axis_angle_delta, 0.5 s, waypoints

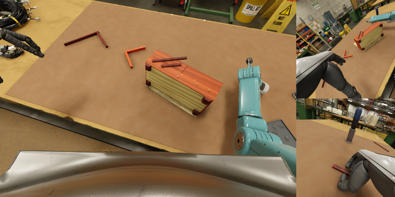R 505 -531 757, 38 -17 -91, -40 -92 0, 13, tips 17 27 106, 17 67 108, 6 43 74. L 370 361 1069, -9 -12 -99, -81 58 0, 96, tips 15 12 123, 21 -106 124, 4 -106 125. Base. Camera 133 1 1341, 46 1 -89, 2 -100 0

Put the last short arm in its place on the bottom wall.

right position: 0.0 0.0 -0.5; rotation: -0.52 -0.84 0.16 0.1; gripper: 1.2; thumb: 0.0 0.0 0.0; index: 0.0 0.0 0.0; middle: 0.0 0.0 0.0
left position: 0.0 0.0 0.0; rotation: -0.36 -0.86 0.36 0.1
